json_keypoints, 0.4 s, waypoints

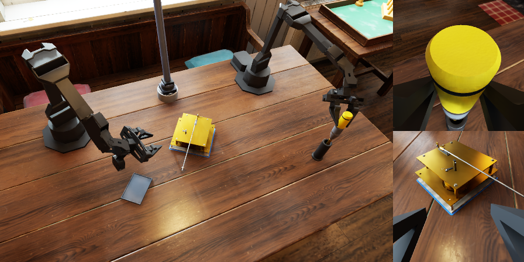R 333 -181 134, -18 81 -56, 97 23 0, 59. L 573 471 225, 68 -39 -62, -51 -86 -1, 33. Camera 937 -359 1001, -54 31 -78, 42 91 7
{"right": {"points": [355.6, -277.5, 201.8, 294.7, -189.7, 134.3, 372.1, -171.8, 134.6]}, "left": {"points": [491.6, 517.4, 299.5, 559.6, 447.6, 224.6, 586.6, 493.7, 225.2]}}

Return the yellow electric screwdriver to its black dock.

{"right": {"points": [356.0, -277.2, 200.4, 294.7, -189.4, 133.1, 372.0, -171.2, 133.4]}, "left": {"points": [492.2, 516.1, 261.3, 562.8, 451.9, 185.6, 584.1, 488.7, 186.1]}}
